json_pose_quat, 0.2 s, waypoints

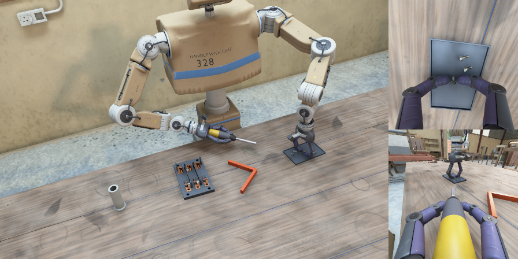R 259 -38 61, 49 83 -25, 86 -51 0, 26, tips 0 -22 146, 0 21 146. L 429 231 1, 0 0 -100, -97 -24 0, 14, tips 0 15 130, 0 -15 131. Base. Camera 1372 -416 1025, -78 16 -61, 29 95 -12
{"right": {"position": [0.259, -0.038, 0.061], "rotation": [0.304, -0.686, -0.391, -0.533], "gripper": 0.026, "thumb": [0.000, -0.022, 0.146], "index": [0.000, 0.021, 0.146]}, "left": {"position": [0.429, 0.231, 0.001], "rotation": [0.000, 0.786, -0.618, -0.001], "gripper": 0.014, "thumb": [0.000, 0.015, 0.130], "index": [0.000, -0.015, 0.131]}, "base": [0.000, 0.000, 0.000]}

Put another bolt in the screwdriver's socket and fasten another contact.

{"right": {"position": [0.258, -0.038, 0.062], "rotation": [0.300, -0.687, -0.394, -0.531], "gripper": 0.012, "thumb": [0.000, 0.000, 0.137], "index": [0.000, -0.012, 0.130]}, "left": {"position": [0.428, 0.231, 0.000], "gripper": 0.005, "thumb": [0.000, 0.012, 0.128], "index": [0.000, -0.009, 0.128]}, "base": [0.000, 0.001, 0.000]}
